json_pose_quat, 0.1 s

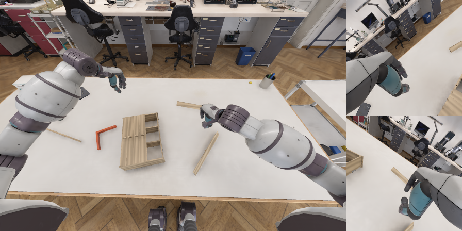R 541 -167 149, 7 6 -100, 99 12 8, 10, tips 24 37 133, 26 80 136, 9 54 93. L 706 329 244, 0 0 -100, -98 21 0, 21, tips 21 -37 153, 30 -78 155, 6 -79 155. Base. Camera 167 -1 714, 59 1 -81, 2 -100 0
{"right": {"position": [0.541, -0.167, 0.149], "rotation": [0.005, 0.661, 0.749, 0.048], "gripper": 0.010, "thumb": [0.024, 0.037, 0.133], "index": [0.026, 0.080, 0.136], "middle": [0.009, 0.054, 0.093]}, "left": {"position": [0.706, 0.329, 0.244], "rotation": [0.001, -0.629, 0.778, 0.000], "gripper": 0.021, "thumb": [0.021, -0.037, 0.153], "index": [0.030, -0.078, 0.155], "middle": [0.006, -0.079, 0.155]}, "base": [0.000, 0.000, 0.000]}

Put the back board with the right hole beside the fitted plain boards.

{"right": {"position": [0.540, -0.166, 0.150], "rotation": [0.006, 0.661, 0.749, 0.047], "gripper": 0.009, "middle": [0.009, 0.054, 0.092]}, "left": {"position": [0.706, 0.331, 0.244], "rotation": [0.000, -0.629, 0.778, -0.001], "gripper": 0.022, "thumb": [0.021, -0.037, 0.154], "index": [0.030, -0.079, 0.155]}, "base": [0.006, -0.015, 0.000]}
